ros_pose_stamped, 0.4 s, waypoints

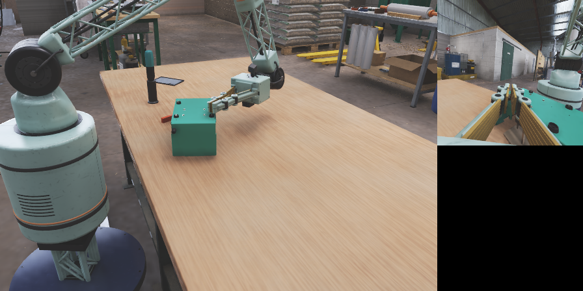R 81 -518 151, -82 58 -3, 58 82 -5, 5. Base. Camera -928 -573 538, 89 4 -46, 5 -100 0
pose: {position: {x: 0.0809, y: -0.5176, z: 0.1513}, orientation: {x: -0.233, y: -0.679, z: -0.196, w: 0.669}}
gripper: {position: 0.0055}
base: {forward: 0.0000, left: 0.0000, turn_left: 0.000}

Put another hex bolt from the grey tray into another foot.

pose: {position: {x: 0.0808, y: -0.5175, z: 0.1479}, orientation: {x: -0.233, y: -0.679, z: -0.196, w: 0.669}}
gripper: {position: 0.0067}
